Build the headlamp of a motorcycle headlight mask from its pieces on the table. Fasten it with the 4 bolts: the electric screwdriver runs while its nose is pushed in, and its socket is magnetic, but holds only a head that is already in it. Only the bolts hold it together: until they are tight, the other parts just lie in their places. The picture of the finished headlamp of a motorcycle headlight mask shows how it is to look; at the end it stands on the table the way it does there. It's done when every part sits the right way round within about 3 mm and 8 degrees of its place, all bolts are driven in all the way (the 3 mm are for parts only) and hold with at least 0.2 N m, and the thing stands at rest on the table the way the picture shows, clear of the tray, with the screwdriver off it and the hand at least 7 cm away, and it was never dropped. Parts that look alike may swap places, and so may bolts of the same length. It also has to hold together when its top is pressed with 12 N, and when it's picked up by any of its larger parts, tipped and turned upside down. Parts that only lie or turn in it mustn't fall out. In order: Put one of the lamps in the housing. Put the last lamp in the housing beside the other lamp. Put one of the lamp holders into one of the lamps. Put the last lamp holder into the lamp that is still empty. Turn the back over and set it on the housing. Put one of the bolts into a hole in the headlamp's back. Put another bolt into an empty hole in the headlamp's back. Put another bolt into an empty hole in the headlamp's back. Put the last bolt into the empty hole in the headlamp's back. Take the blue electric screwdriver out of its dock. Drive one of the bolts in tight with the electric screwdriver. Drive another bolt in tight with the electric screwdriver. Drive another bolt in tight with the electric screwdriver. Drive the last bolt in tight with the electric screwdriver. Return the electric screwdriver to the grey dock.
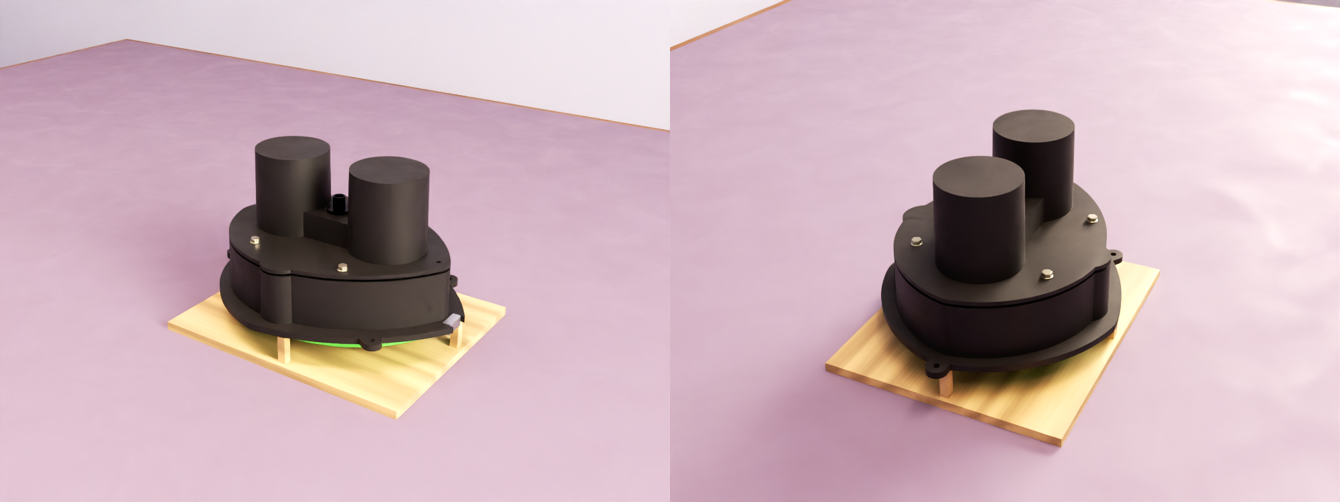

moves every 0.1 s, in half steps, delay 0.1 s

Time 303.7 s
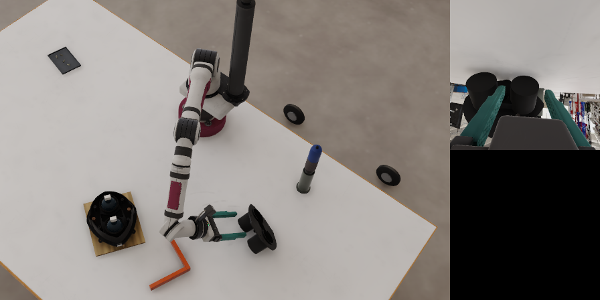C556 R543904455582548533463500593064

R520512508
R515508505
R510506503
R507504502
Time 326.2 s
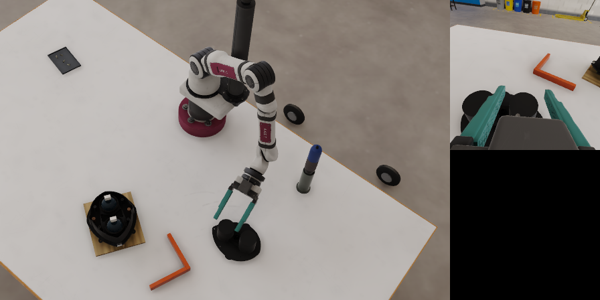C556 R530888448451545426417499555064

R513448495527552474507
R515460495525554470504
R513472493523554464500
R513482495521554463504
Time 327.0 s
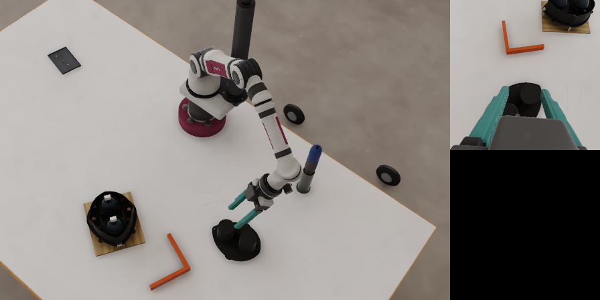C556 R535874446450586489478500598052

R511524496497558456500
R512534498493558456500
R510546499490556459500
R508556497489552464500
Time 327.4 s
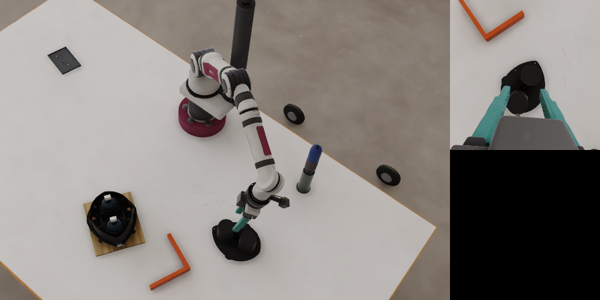C556 R537879445478597504520500598048

R503556497490540472500
R502548499492524484500
R500530500495512491500
hold
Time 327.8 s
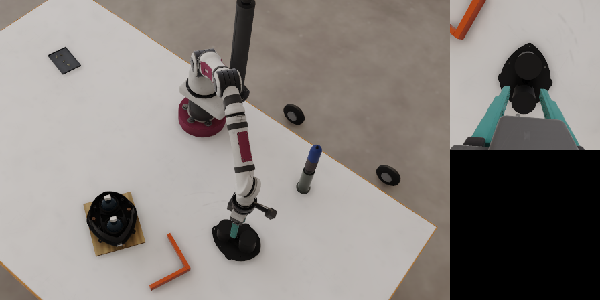C556 R538889445499600501547499588048

hold
hold
hold
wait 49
R503508501
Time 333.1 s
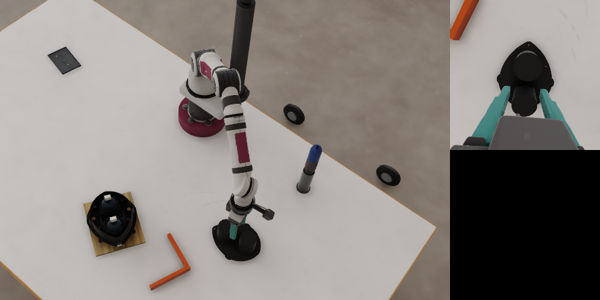C556 R538891445501600500549500587048

R505522502
R503536503500498500500
R501546502
R500550500
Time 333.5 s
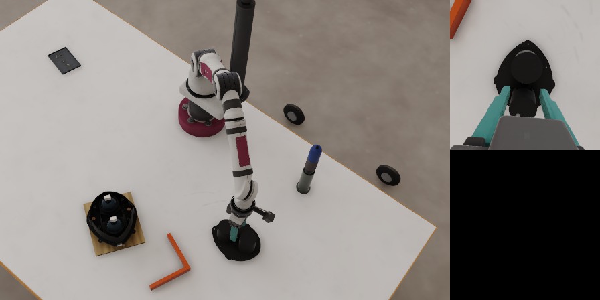C556 R539896445501600500548500588048

R499550498
R499544498
R500536500
R502524499
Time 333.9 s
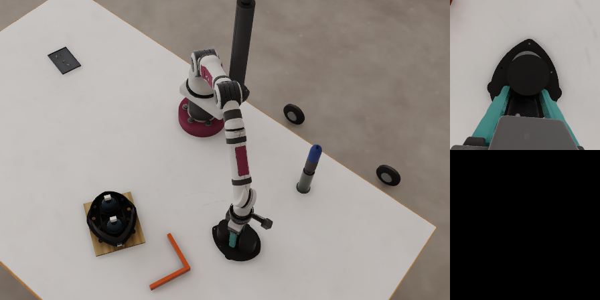C556 R539906445501600500548499588048

hold
R500502500
hold
hold
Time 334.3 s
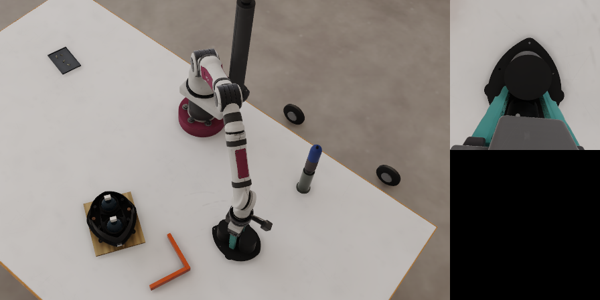C556 R539908445501600500548500588048

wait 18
R500500500500500500460
R500500500500500500460
R500500500500500500460
R500500500500500500460
hold
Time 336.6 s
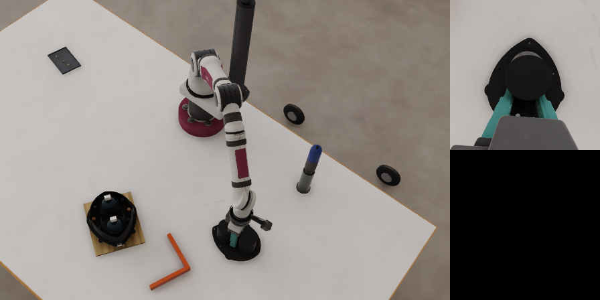C556 R539908445501600500548500588033

hold
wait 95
R500492500
R500474500500496500500
R496448499500490500500
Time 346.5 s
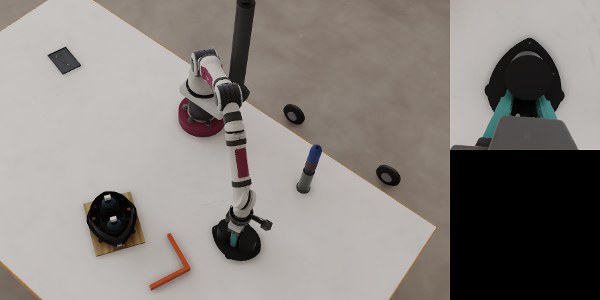C556 R539907445501600500548500588033

R485424501501480502500
R473410501501470502500
R459406504503458501500
R443412507503450503500
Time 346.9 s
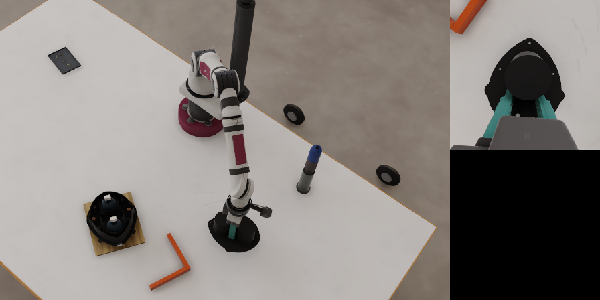C556 R535891445500600499532500595033

R430422512501446504500
R418434514501442504500
R409442513501438504500
R403452513501438504500
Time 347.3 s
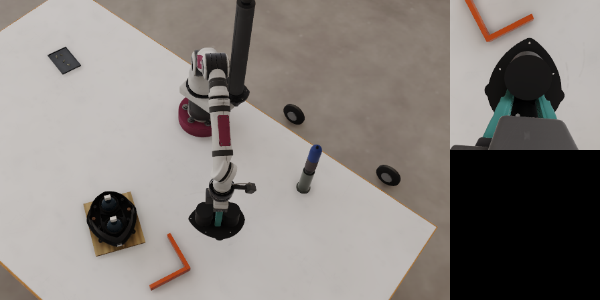C556 R520876447499600499493500600033

R398460513499438504500
R396468513499436504500
R393474510499434504500
R391480509499434504500
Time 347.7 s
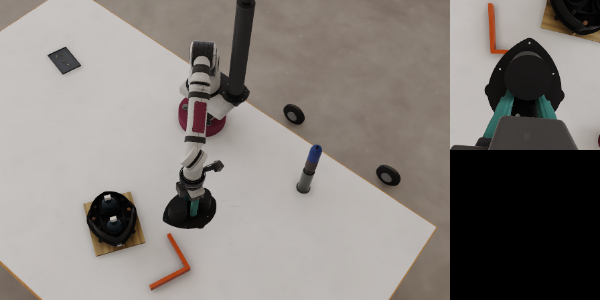C556 R500868449498600498449501586033

R391486509499434504500
R390492511498434505500
R388498514497432503500
R389504516497432503500
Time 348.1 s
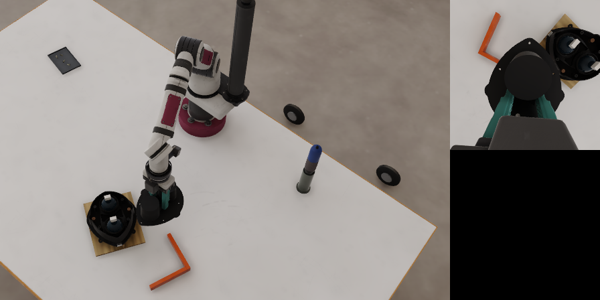C556 R478866451498600495416501554033

R389510516499430503500
R393520515497430503500
R397534515497428503500
R410546515497432503500
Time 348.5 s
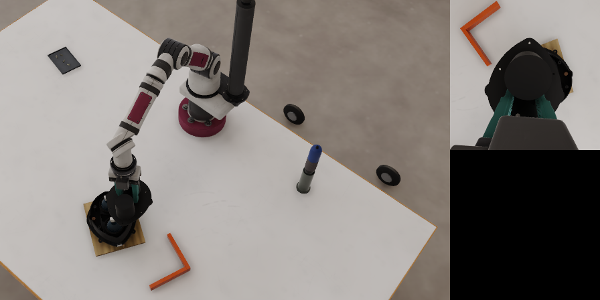C556 R456869455501600493400501506033

R432554511497438503500
R460558506498456501500
R481560500498476501500
R495556498
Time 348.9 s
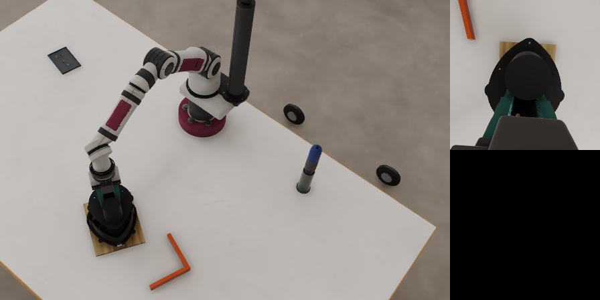C556 R444880457503600492405501469033

R498546501
R498534501
hold
hold
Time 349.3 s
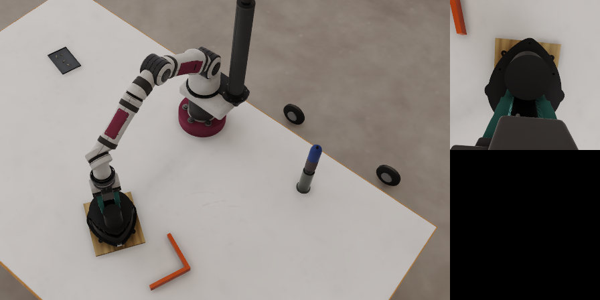C556 R444889456503600492406500467033

hold
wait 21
R500502500501500502500
R501504502
R501506502501502502500
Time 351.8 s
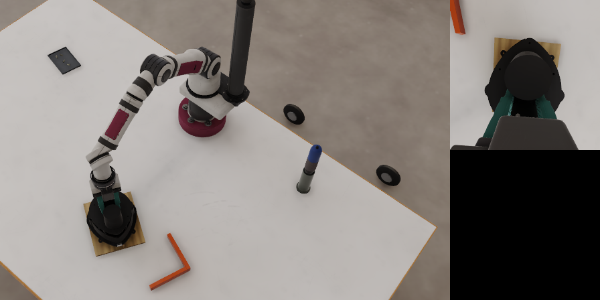C556 R444889456502600492406499467033

R500506500
R498506501
R498506501
R498504501
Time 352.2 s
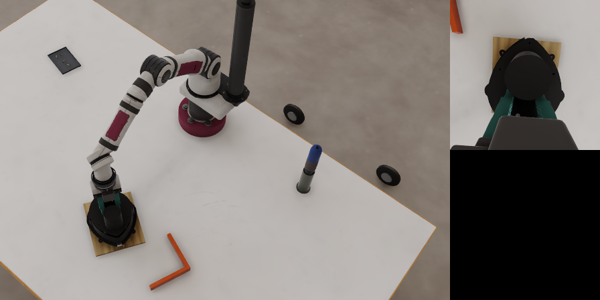C556 R444891457502600492405499468033

R498502501503500501500
R499502503
R501504502504500501500
R500506500504500501500
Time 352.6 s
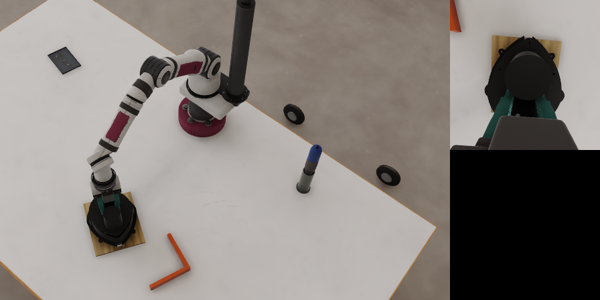C556 R443891457501600493405499468033

R499504498505500502500
R499504498505498502500
R500504500505498502500
R500504500505500502500
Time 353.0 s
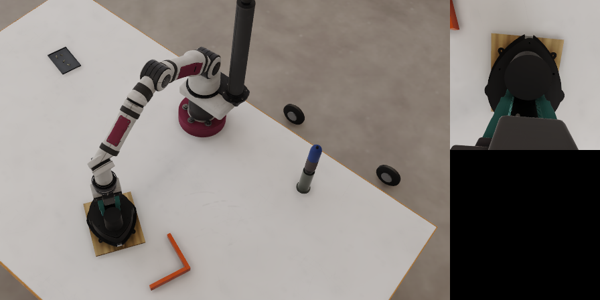C556 R443892457500600498405499467033

R500506500
R500506500503500501500
hold
R500500500500500500500
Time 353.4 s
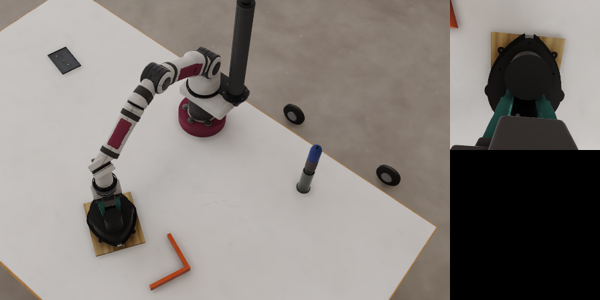C556 R444893457499600500405499468033

R500500500497500499500
hold
R500500500
R500500500500500500500
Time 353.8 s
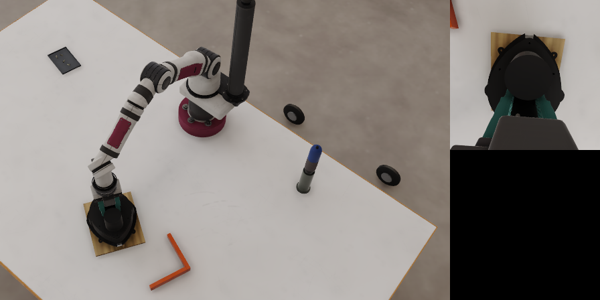C556 R444893457500600500405499468033

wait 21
R500502500498500501515
hold
hold
hold
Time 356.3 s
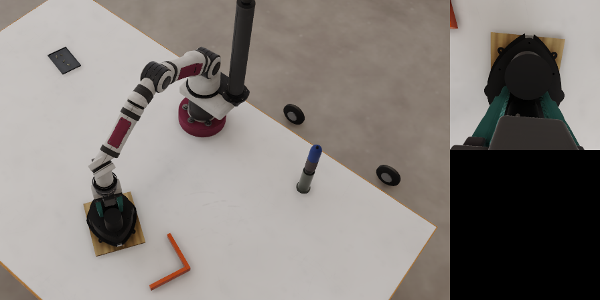C556 R444893457499600499405499468048

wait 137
R500498500
R500482500
R499462498
R499444503502502499500
R498434511
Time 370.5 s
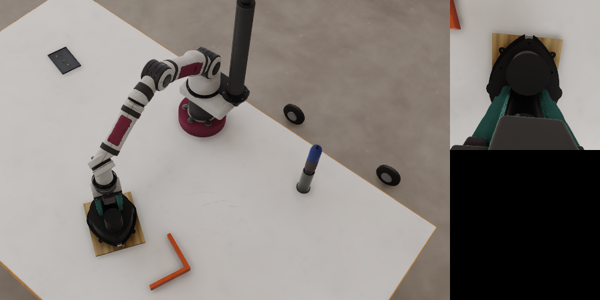C556 R443889457499600499405499467048

R485432537504506501500
R472438565507508502500
R463448587510510503500
R459458599511510502503
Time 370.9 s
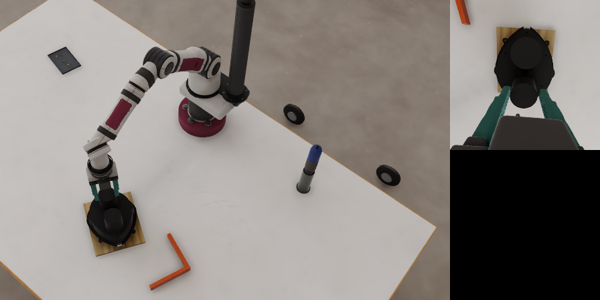C556 R441876464499600501404499471048

R456470605511510502500
R454478605511510502493
R453486608511508502500
R454490610511508500488
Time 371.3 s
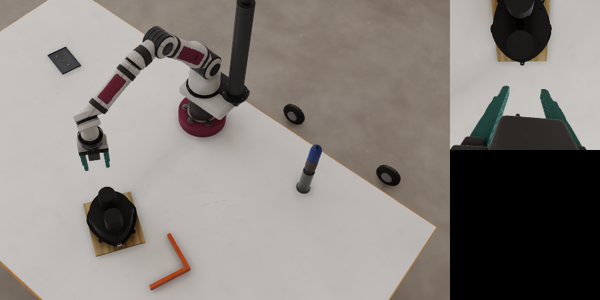C556 R432869484497600507402499478051

R455492607511508500500
R455494607511508500496
R454496605511508502500
R454500603511510502497
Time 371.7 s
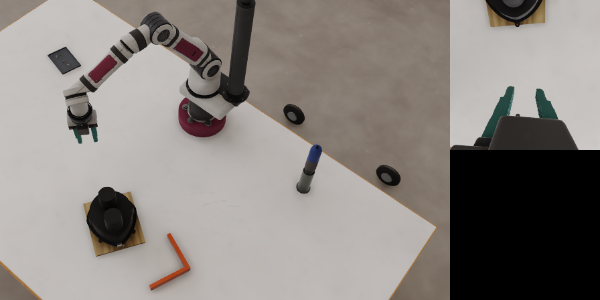C556 R422867507497599513401500483035

R452504604511508502500
R453506608509508501497
R456508609509508501500
R456510609511508500497
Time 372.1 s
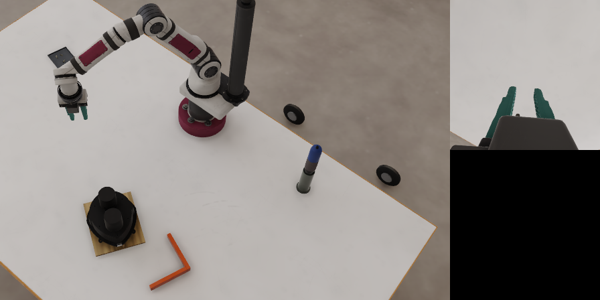C556 R413867528498598519401500489029

R456512609511508502500
R456514609510508503496
R454514610509508501500
R451516608511508500497
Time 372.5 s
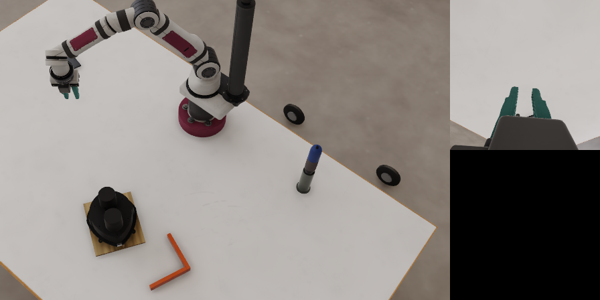C556 R404869550498597524400499495022

R453518608511508500500
R454522605511508502496
R454528605510508503500
R456532605509508501496
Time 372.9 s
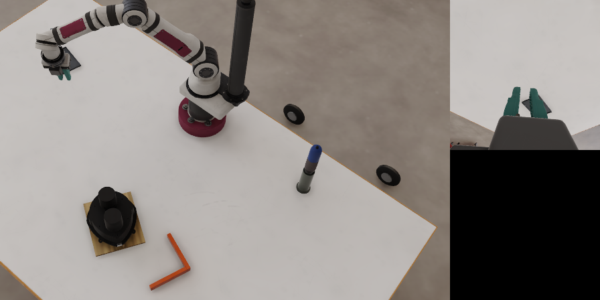C556 R394873572501595530400500502015

R456538603511508500500
R455544601511508500500
R456554598511508500500
R461562594510508503500
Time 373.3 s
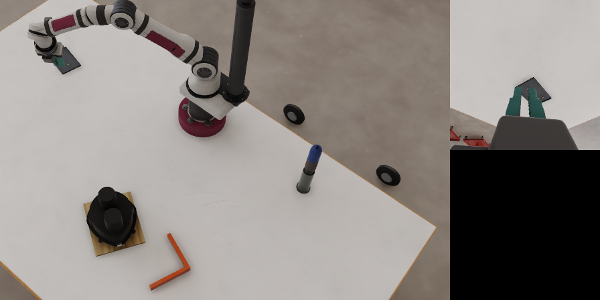C556 R385880593503594535400501508011

R468572577510506503500
R476576559509506501500
R485570535509504501500
R493556515505504502500
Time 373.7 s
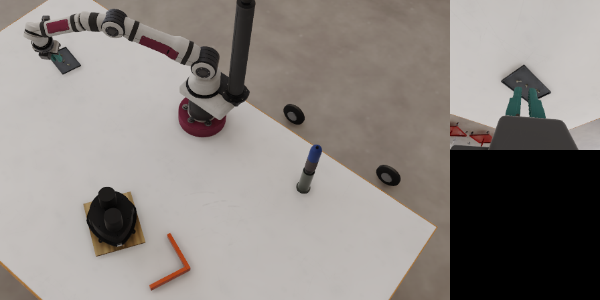C556 R379894609506591540401501514011

R497534503
R498514501
hold
hold
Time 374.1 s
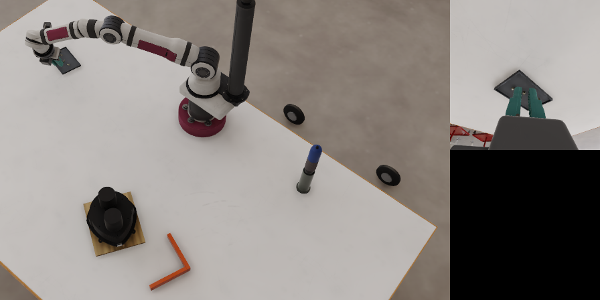C556 R378902611506591542401499515011

hold
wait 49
R500500500498504501500
R501500502488516508500
R501502502477532514500
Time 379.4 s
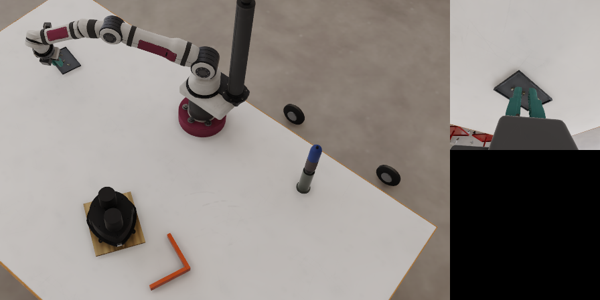C556 R378902611506591541401499516011

R501500504467546520500
R501500502461556522500
R501500504459560521500
R503502503458562519500
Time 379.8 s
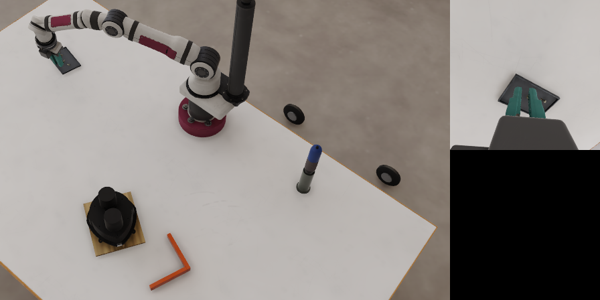C556 R378902612503598520411493546011

R503502503457562517500
R503502503455562516500
R503502503453562512500
R503502503455562510500
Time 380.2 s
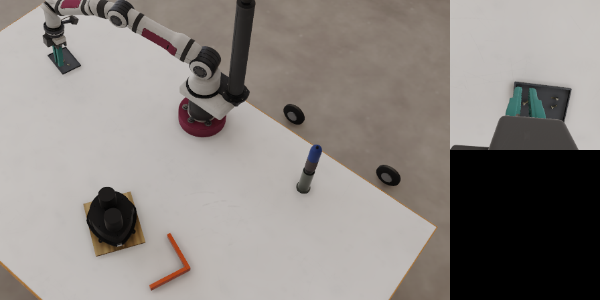C556 R378902612492599490441503580011

R505502502454562508500
R506502504453562506500
R505502507452562502500
R504502505449560501500
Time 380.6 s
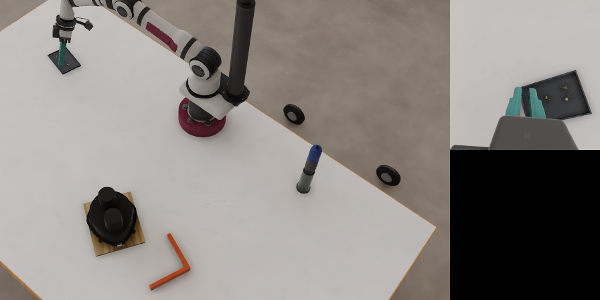C556 R379902613476591466480530593011

R503502503449560501500
R503502503449560499500
R504500505449560495500
R504500505449560493500
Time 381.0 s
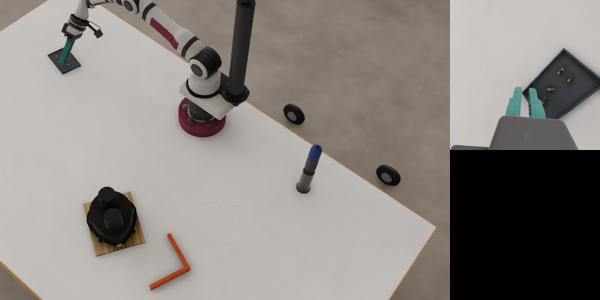C556 R380903615457575450519562576011

R504502505447560493500
R504502505446560491500
R506502504445558490500
R506504504447558489500
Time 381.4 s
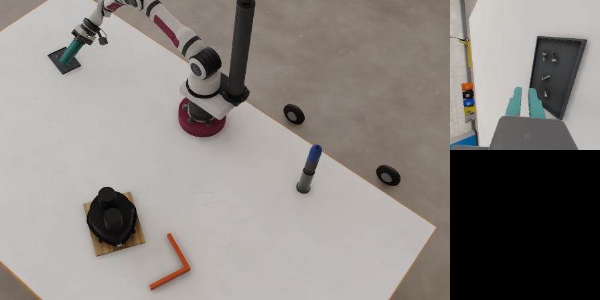C556 R381903616438558447548581533011

R506504504447558487500
R504502505447560487500
R504502505447560487500
R504502505447560487500
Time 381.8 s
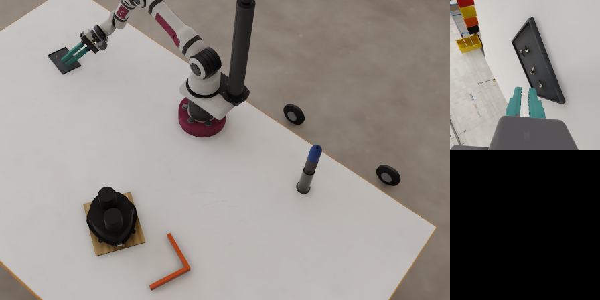C556 R382904617422546458558579478011

R504502505447560487500
R504504505449560486500
R504504505450560486500
R504504505451562488500
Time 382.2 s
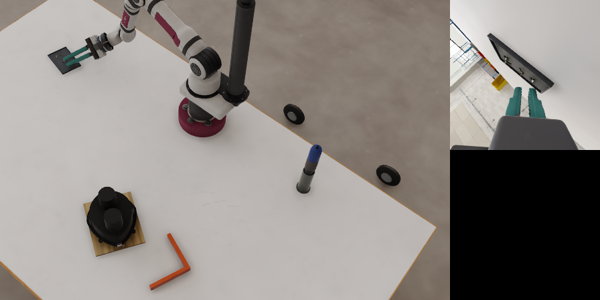C556 R383905618412542478543555429011

R504504505454564491500
R504504505457566492500
R504504505458566494500
R504506505461562499500
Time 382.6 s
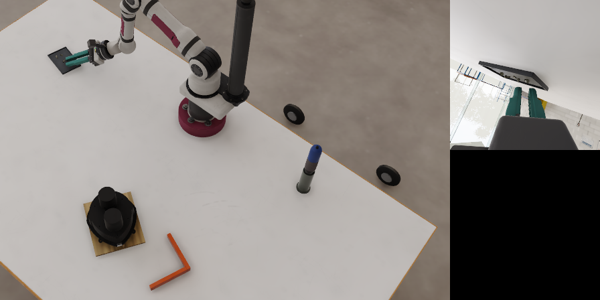C556 R384906618411545505507523403011

R501504504471550502500
R501504502481536500500
R500502500489520500500
hold
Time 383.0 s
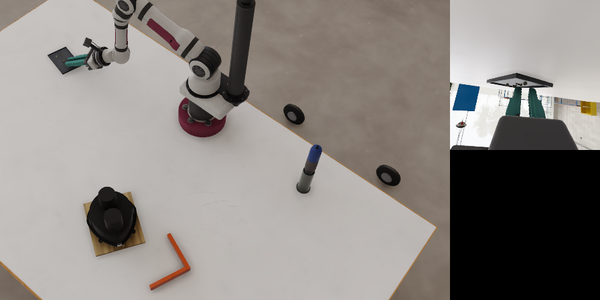C556 R385907619417549525471501404011

hold
hold
hold
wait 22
R499504503
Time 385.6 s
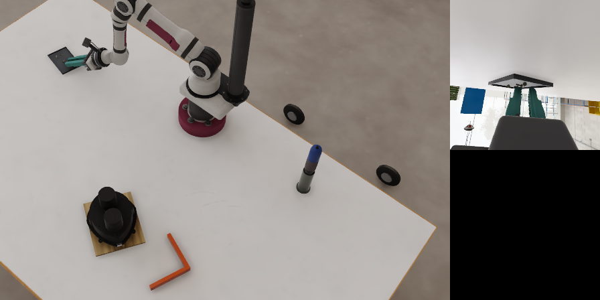C556 R385907619418550527468500405011

R497508503
R498508501
R498506501
R500504500
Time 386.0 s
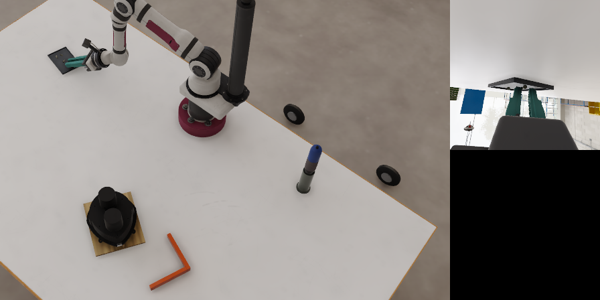C556 R385908619418550527468500405011

R500506500
R500506500
R500506500
R502506499
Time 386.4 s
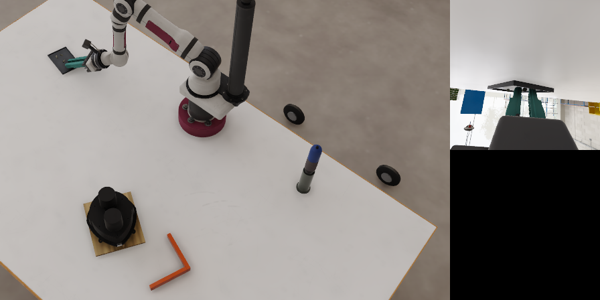C556 R385909619418550527468500405011

R502500499
hold
hold
hold
hold
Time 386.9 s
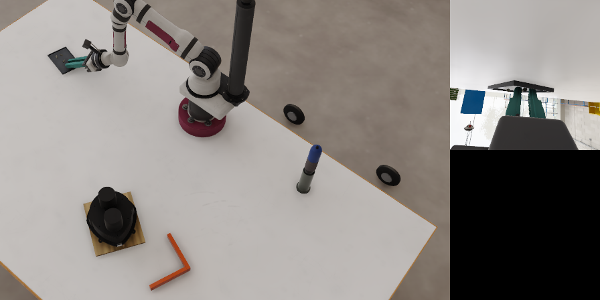C556 R385909619418550527468500405011

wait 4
R499500498500500500489
hold
R500500500
hold
hold
